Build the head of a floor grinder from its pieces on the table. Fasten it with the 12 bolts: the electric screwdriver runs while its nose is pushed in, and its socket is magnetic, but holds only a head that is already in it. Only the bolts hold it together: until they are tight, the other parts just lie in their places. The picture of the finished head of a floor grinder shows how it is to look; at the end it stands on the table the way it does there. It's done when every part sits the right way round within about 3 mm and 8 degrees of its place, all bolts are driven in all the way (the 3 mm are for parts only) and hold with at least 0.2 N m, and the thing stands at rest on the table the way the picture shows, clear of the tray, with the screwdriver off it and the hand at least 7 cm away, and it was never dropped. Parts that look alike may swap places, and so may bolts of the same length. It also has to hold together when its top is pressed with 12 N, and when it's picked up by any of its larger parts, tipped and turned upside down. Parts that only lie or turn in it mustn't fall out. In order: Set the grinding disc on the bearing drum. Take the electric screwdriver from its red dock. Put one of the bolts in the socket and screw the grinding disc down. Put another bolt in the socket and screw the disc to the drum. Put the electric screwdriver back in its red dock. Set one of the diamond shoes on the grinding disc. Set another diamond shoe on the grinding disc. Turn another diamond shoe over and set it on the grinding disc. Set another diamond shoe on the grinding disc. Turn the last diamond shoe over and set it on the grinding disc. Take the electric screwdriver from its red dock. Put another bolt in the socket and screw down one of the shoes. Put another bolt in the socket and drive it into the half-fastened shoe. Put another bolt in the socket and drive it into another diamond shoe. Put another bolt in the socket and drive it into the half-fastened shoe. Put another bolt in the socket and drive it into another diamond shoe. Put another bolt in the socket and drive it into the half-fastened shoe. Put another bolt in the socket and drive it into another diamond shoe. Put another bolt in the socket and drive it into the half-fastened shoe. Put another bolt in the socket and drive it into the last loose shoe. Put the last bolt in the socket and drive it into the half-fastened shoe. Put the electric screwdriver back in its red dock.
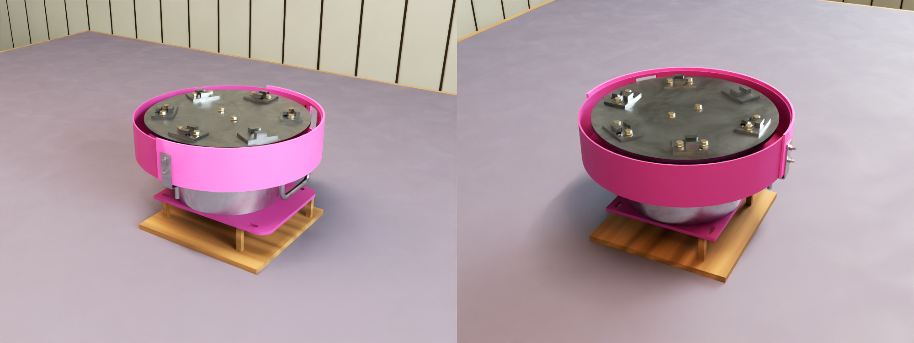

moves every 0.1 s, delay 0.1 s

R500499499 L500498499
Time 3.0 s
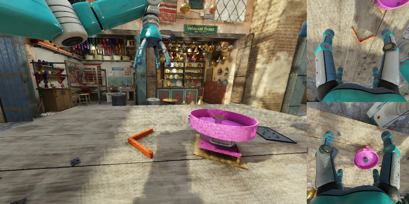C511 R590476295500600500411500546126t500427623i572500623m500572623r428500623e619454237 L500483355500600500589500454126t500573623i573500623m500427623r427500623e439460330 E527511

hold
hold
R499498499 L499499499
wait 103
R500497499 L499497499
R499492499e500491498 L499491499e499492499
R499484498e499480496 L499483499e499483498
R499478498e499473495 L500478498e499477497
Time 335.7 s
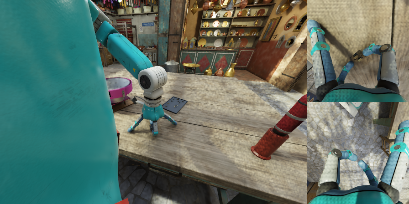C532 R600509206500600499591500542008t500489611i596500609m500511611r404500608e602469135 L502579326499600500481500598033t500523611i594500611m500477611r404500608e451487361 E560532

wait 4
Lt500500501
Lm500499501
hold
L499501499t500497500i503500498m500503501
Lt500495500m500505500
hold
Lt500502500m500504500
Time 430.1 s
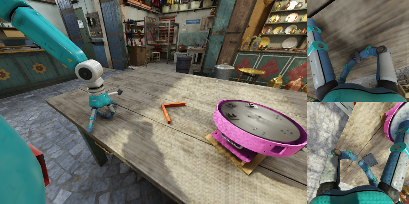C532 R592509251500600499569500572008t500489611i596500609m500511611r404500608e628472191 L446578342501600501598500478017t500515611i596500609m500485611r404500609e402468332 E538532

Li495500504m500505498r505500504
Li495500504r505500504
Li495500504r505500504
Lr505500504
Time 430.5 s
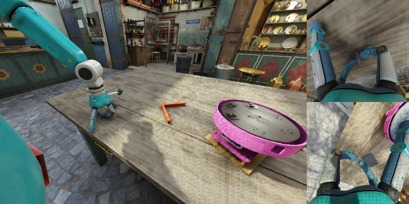C532 R592509251500600499569500572008t500489611i596500609m500511611r404500608e628472191 L446578342501600501598500478017t500515610i590500614m500485611r411500614e402468332 E538532

Li499500501
Lr501500501
Lr499500499
hold
hold
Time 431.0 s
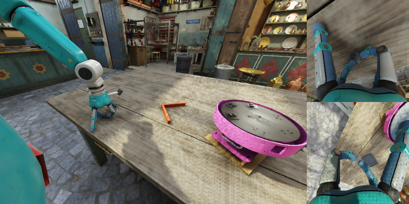C532 R592509251500600499569500572008t500489611i596500609m500511611r404500608e628472191 L446578342501600501598500478017t500515611i588500616m500485611r414500617e402468332 E538532

hold
hold
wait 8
Lt500497499
hold
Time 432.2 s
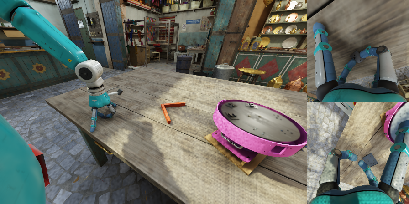C532 R592509251500600499569500572008t500489611i596500609m500511611r404500608e628472191 L446578342501600500598500478017t500515611i588500615m500485611r414500617e402468332 E538532

hold
hold
hold
Lm500506497
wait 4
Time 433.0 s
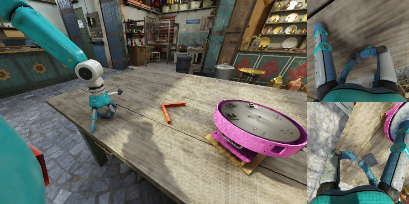C532 R592509251500600499569500572008t500489611i596500609m500511611r404500608e628472191 L446578342501600500598500478017t500515611i588500616m500485611r415500617e402468332 E538532

hold
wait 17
R499497500
R499495501500499501500 L499497499
R498493503502498503500t500499500m500501500e500493498 L500493499499499500500
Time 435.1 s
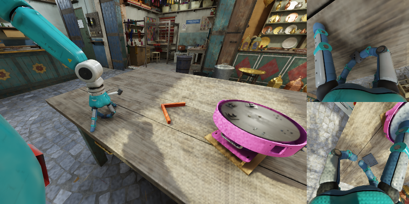C532 R592508251499600499569501573008t500489611i596500609m500511611r404500608e628471191 L446578342501600500598500478017t500515611i588500616m500485611r415500617e401468332 E538532

R494493506504495506500 L504486498499497499500
R491495510506492510500t500498500m500502500 L511480495497494496500t500496497m500504497
R489500515509488515500 L519476491493489493500m500504498
R488503519512486517500t500498500m500503500 L528474488490484491500
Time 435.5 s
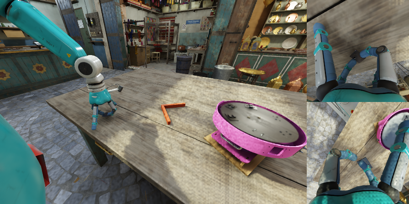C532 R589508255488599506561503579011t500488611i596500609m500512611r404500608e628472190 L450573340505600496599495486017t500515612i588500616m500486611r416500618e401466331 E538532

R488504519513486517500 L533475484488481489500
R488504519515487517500t500497500m500503500 L535476482485479489500
R487505519516487517500 L535478483484479490500
R486506520517487517500t500497500m500503500 L537478483483479490500
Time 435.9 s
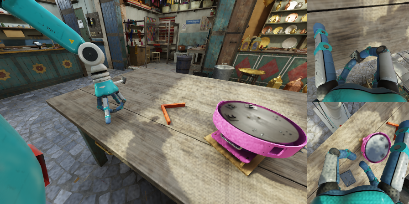C532 R583510264460589520543499590016t500486611i596500609m500514611r404500608e628482188 L465562333523595481596480518017t500515611i588500616m500485611r416500618e400463330 E538532

R485507520518488516500 L538479483481479491500
R485507520519488515500t500498500m500503500 L539478482480480492500
R485507521519489515500 L539477481479482492500e510504506
R484507521520491514500t500497500m500503500 L537477481478483493500
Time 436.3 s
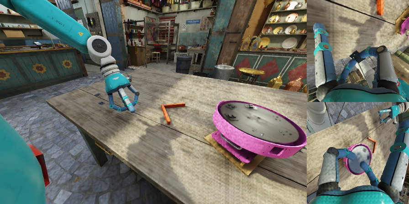C532 R576514274435569532527482595021t500483611i596500609m500517611r404500608e625496189 L482553325543583465583479552016t500515611i588500616m500485611r416500618e402464332 E538532

R485506520521492514500 L537477483477483495500
R485505519522492514500t500497500m500503500 L538477484476484495500
R485506519522493513500 L538478483475485495500
R485506520522495513500t500498500m500503500 L538478482475486496500
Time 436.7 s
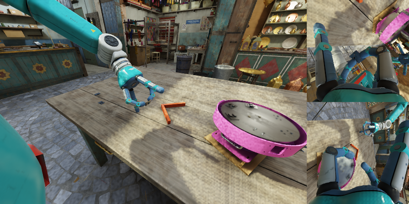C532 R568516285417538541522454586028t500480611i596500609m500520611r404500608e614515193 L502541316561561450563500578016t500515611i588500616m500485611r416500618e408469336 E538532

R485507520523496513500 L539476481474488497500m500505497
R485508520522498512500t500498500 L539476481473489498500
R484506519519499510500 L536478481473491498500
R483503518515499508500 L535479480473492498500
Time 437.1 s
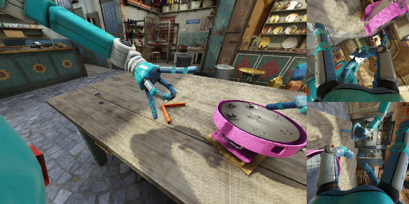C532 R563519293411511545528436571031t500478611i596500609m500522611r404500608e604526197 L517532309571540442551527582016t500515611i588500616m500485611r416500618e414476338 E538532

R484501516509500505500 L537478481472493499500
R486500513504500502500 L538478482473495499500
R487499510e496501510 L536481482474497499500
R488498508501500500500 L530485484478498499500e524525499
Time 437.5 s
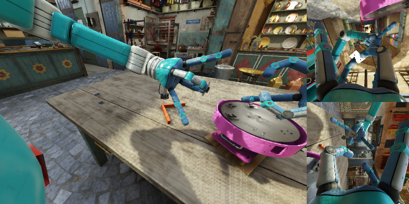C532 R556520300410500544532429563032t500477611i596500609m500522611r404500608e595531204 L534523301577514437545558568016t500515611i588500616m500485611r416500618e424488339 E538532

R491498505 L520489489485499499500
R495498503 L511492494492499499500
L504496497496499500500
hold
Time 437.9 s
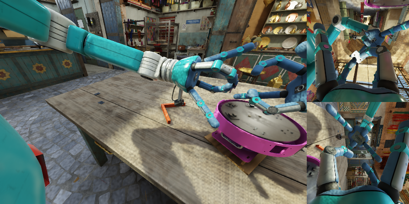C532 R553519302410499545532429563032t500477611i596500609m500523611r404500608e594530207 L542518297578500437544571555016t500515611i588500616m500485611r416500618e432496339 E538532

hold
hold
R499498499
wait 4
R497498497500502500500
R493497494499505499500
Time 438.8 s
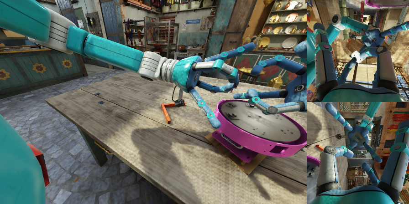C532 R553519302410499545532429563032t500477611i596500609m500523611r404500608e594530207 L542518297578500437544571555016t500515611i588500616m500485611r416500618e432496339 E538532

R487497489499508499500
R481497485500511499500
R480497486500512499500
R483497491500509499500
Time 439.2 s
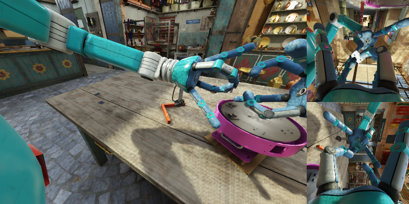C532 R548519298416501555538429559032t500477611i596500609m500523611r404500608e593535198 L542518297578500437544571555016t500515611i588500616m500485611r416500618e432496339 E538532

R488498496500505500500
R493498499500502500500
R497498500500501500500
hold
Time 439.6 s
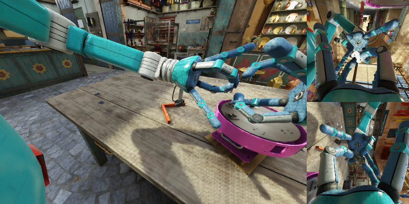C532 R543519296422502563543429555032t500477611i596500609m500523611r404500608e592537193 L542518297578500437544571555016t500515611i588500616m500485611r416500618e432496339 E538532

hold
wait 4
R499498500
hold
R498498501
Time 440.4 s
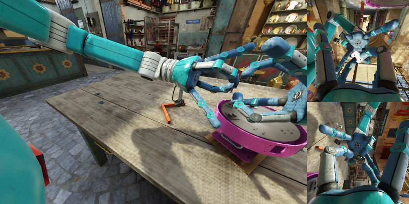C532 R542519296422502563543429555032t500477611i596500609m500523611r404500608e592537193 L542518297578500437544571555016t500515611i588500616m500485611r416500618e432496339 E538532

R496498502
R495498502
R496498502
hold
